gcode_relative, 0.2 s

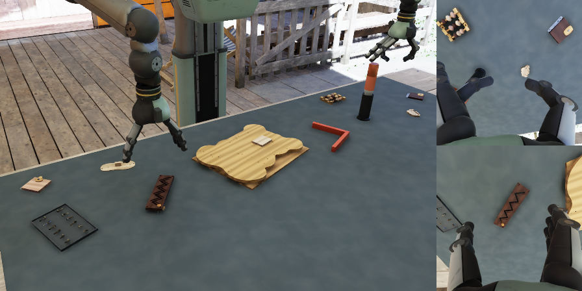R 505 -470 132, 0 0 -100, 0 100 0, 126, tips 0 -75 145, 23 74 147, 0 74 147, -23 74 147. L 450 532 188, 0 -2 -100, 47 88 -1, 51, tips 0 35 131, 23 -103 129, 0 -34 133, -23 -103 129. Base. Camera 1342 -773 644, -75 44 -50, 51 86 0

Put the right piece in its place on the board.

T2 G91 G1 X-3.4 Y38.5 Z-21.8 A-0.5 B0.4 C11.5 S51.5
